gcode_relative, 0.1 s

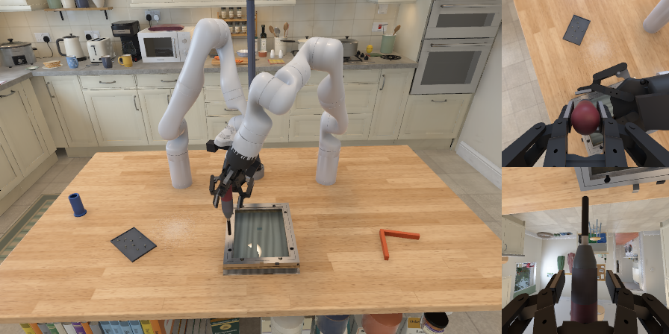R 515 -86 235, 90 -15 -41, 17 99 0, 61. L 520 -88 297, -15 -40 -91, -94 34 0, 34. Camera 1246 -21 798, -86 1 -52, 2 100 -2

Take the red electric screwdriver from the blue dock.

T1 G91 G1 X-2.1 Y0.7 Z0.3
T2 G91 G1 X0.0 Y0.0 Z0.0 A0.0 B0.0 C0.0 S0.5
